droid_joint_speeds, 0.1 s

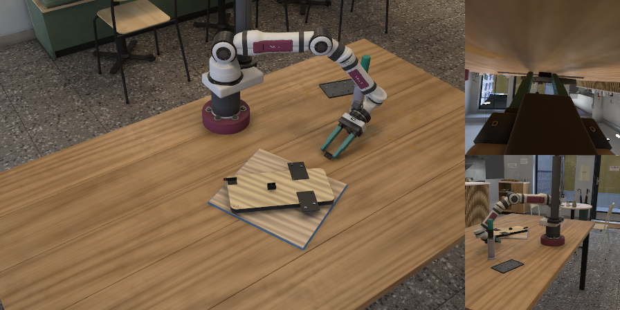R joints -51 78 62 -77 112 -65, 349 179 15, 13 -87 -47, 99 14 0, 39. Camera 1183 -754 1045, -63 42 -65, 55 83 0

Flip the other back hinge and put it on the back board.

[0.10, -0.49, 0.63, 0.58, -0.91, 0.44, 0.54]
